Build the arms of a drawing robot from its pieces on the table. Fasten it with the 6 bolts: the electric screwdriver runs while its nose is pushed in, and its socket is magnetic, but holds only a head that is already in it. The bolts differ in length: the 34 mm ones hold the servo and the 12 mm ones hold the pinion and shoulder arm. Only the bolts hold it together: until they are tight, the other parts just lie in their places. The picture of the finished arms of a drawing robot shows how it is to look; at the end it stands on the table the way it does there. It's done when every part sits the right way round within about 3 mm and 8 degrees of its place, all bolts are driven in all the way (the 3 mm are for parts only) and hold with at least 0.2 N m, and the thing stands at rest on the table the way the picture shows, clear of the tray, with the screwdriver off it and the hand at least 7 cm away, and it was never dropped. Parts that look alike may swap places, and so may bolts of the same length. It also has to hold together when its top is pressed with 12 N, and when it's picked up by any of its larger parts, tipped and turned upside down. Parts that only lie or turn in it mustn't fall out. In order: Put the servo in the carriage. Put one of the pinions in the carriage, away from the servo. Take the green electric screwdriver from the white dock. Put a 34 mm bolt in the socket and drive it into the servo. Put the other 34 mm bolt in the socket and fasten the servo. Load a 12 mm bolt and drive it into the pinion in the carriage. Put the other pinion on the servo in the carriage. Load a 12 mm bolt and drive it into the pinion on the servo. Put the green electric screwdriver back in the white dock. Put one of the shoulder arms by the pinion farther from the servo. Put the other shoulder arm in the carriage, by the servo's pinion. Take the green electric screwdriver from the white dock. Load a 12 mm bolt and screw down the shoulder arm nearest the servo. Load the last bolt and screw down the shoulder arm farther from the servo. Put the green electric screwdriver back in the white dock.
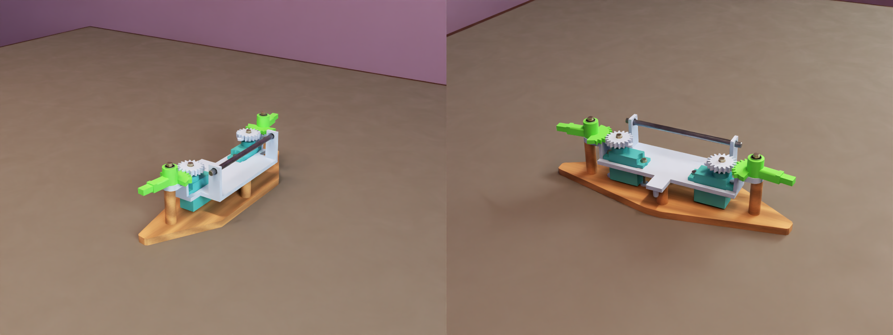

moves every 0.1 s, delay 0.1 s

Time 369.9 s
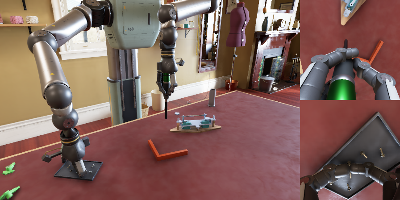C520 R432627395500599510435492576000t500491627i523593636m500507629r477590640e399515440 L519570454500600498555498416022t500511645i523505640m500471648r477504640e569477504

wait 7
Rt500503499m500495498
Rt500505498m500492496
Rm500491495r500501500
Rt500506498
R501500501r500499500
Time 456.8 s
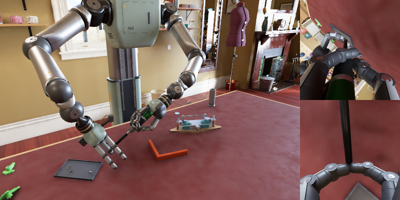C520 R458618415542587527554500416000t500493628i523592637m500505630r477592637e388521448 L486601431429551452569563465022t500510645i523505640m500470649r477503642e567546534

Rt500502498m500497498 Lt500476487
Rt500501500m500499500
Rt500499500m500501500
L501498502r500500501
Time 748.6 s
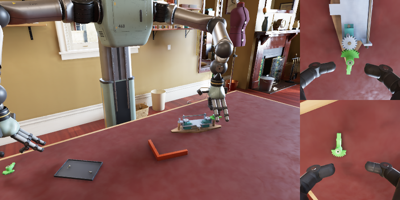C520 R368612399501600501596499526047t500467629i523601631m500532631r477601631e352489452 L579606475500600503493497600045t500532629i523398629m500470631r477398629e593503538

R492510498500506501500
R497508500
R500504501
R501500502499500500500
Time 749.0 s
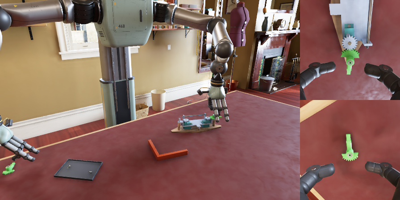C520 R364616398500600501598499518048t500466629i523601631m500532631r477601631e354491450 L579606475500600503493497600045t500532629i523398629m500470631r477398629e593503538

hold
hold
R500499501
hold
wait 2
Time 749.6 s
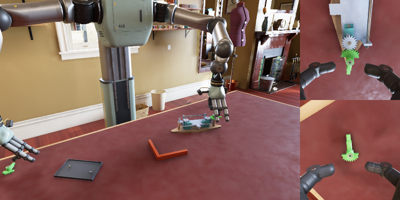C520 R364616398500600500598500518048t500466629i523601631m500532631r477601631e353491451 L579606475500600503493497600045t500532629i523398629m500470631r477398629e593503538

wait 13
R501501501
R501505502
R500511502
R500517502
R500518501
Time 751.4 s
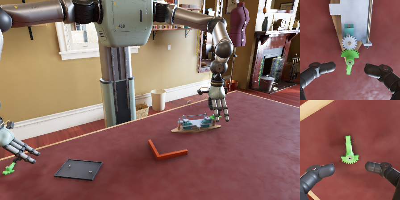C520 R364620398501600500598499518048t500466629i523601631m500532631r477601631e355494449 L579606475500600503493497600045t500532629i523398629m500470631r477398629e593503538

R500516501
R500511501
R501506501
R500502502
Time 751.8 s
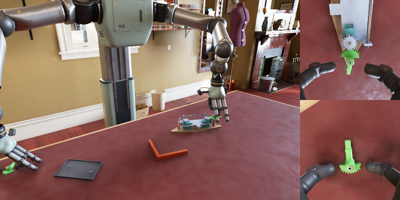C520 R365627398501600500598499518048t500466629i523601631m500532631r477601631e358497447 L579606475500600503493497600045t500532629i523398629m500470631r477398629e593503538

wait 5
R500500501
hold
hold
R501500501
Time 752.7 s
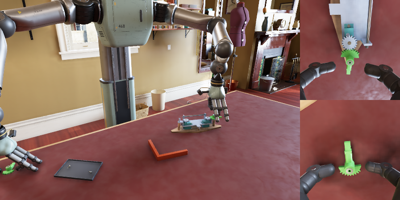C520 R364628398500600500598500518048t500467629i523601631m500532630r477601631e358497447 L579606475500600503493497600045t500532629i523398629m500470631r477398629e593503538

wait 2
Rm500501500
R500500501t500503500i500501499m500497500r500502498
Rt500501501m500498500
Rt500504500i500499501m500492498r500499500
Rt500507498i500496503m500488496r500496503
Rt500510497i500493505m500485495r500494505
Rt500510497i500493505m500489497r500493505
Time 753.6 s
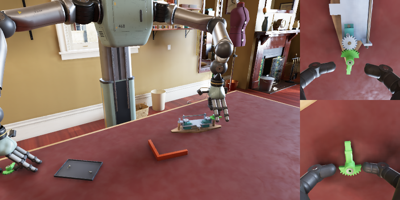C520 R365628398501600500598499518034t500471628i523599632m500522628r477598633e358498447 L579606475500600503493497600045t500532629i523398629m500470631r477398629e593503538

Rt500509498i500494505m500491498r500493505
Ri500493505m500490497r500493505
Rt500509497m500489496
R498501501500500502500t500509497i500493505m500488495r500494504
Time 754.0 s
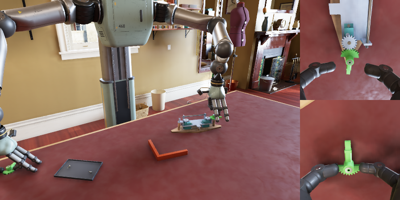C520 R365627398502600500598498519030t500473629i523595636m500522629r477594636e358497447 L579606475500600503493497600045t500532629i523398629m500470631r477398629e593503538

hold
Ri500493504
Ri500493504
Ri500493504
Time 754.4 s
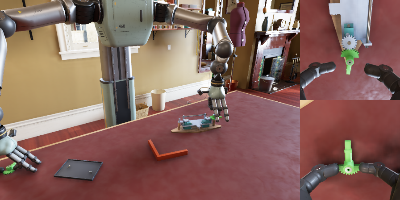C520 R365627398502600500598498519030t500474629i523593637m500522629r477593637e358497447 L579606475500600503493497600045t500532629i523398629m500470631r477398629e593503538

R497501501
R497498500i500493504r500496503
R497493500
R498487501i500493504
R499486501i500493504
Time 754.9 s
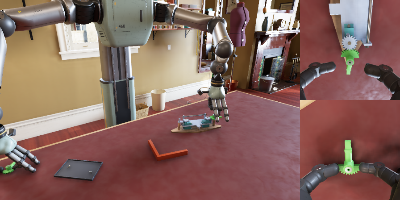C520 R365625398501600501598499519030t500474629i523587640m500522629r477589640e357496448 L579606475500600503493497600045t500532629i523398629m500470631r477398629e593503538

R501488501i500494503
R501492501i500494503
R501496501i500495503
hold
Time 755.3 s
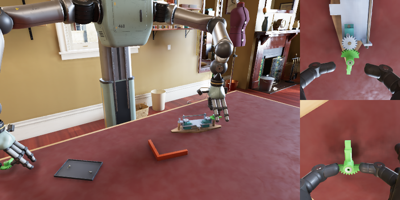C520 R365621398500600500598500519030t500474629i523580644m500522629r477588641e355494449 L579606475500600503493497600045t500532629i523398629m500470631r477398629e593503538

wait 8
Rm500487494
hold
hold
hold
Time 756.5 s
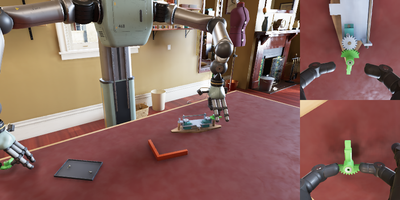C520 R365621398500600500598500519030t500474629i523578645m500522629r477588641e355494449 L579606475500600503493497600045t500532629i523398629m500470631r477398629e593503538

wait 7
R500497501
R500494502
R503490503499499500500
R509486505499497500500
R517485509500495500500
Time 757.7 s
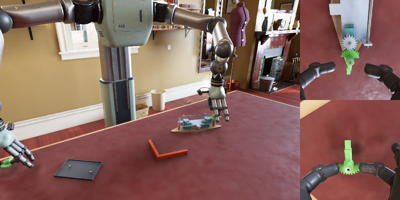C520 R365619398500600500598500520030t500474629i523578645m500522629r477588641e353492451 L579606475500600503493497600045t500532629i523398629m500470631r477398629e593503538

R528487513500492500500
R536490516500490500500
R541493519500488500500
R542495519500488500500
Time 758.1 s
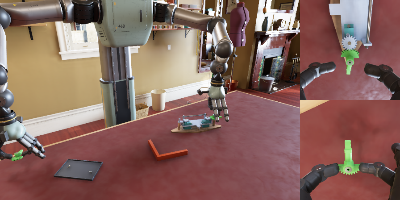C520 R378614404500600500595500532030t500474629i523578645m500522629r477588641e352490452 L579606475500600503493497600045t500532629i523398629m500470631r477398629e593503538

R543495520500487500500
R543494520500487500500
R542495519500488500500
R544496519500488500500e516505486
